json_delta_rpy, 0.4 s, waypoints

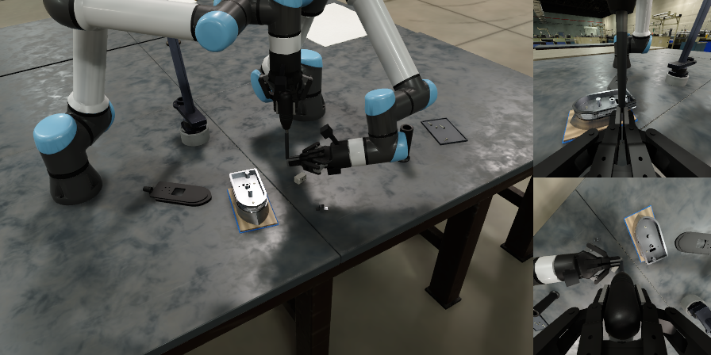R 429 119 295, 0 -1 -100, -63 -78 1, 35. L 443 137 118, -56 -81 -18, -82 57 0, 2. Camera 1306 -400 865, -70 36 -62, 49 87 -5

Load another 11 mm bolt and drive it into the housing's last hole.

{"right": {"position": {"x": 0.1, "y": 0.0, "z": 0.9}, "rotation": {"roll": 0.4, "pitch": 0.7, "yaw": 29.3}, "grip": 0.00}, "left": {"position": {"x": 0.3, "y": -0.1, "z": -0.9}, "rotation": {"roll": 0.1, "pitch": -0.1, "yaw": 0.0}, "grip": 0.00}}
